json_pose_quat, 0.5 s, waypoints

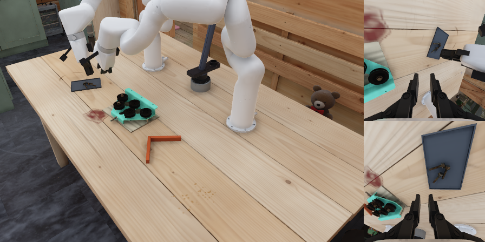R 428 -334 106, -6 27 -96, -52 -83 -20, 16. L 419 -180 180, 0 -54 -84, 0 -84 54, 23. Camera 890 962 810, -49 -61 -62, -78 62 0
{"right": {"position": [0.428, -0.334, 0.106], "rotation": [0.124, -0.955, 0.262, 0.065], "gripper": 0.016}, "left": {"position": [0.419, -0.180, 0.180], "rotation": [0.280, 0.960, 0.000, -0.001], "gripper": 0.023}}

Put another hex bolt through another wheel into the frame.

{"right": {"position": [0.414, -0.336, 0.091], "rotation": [0.056, -0.864, 0.490, 0.097]}}
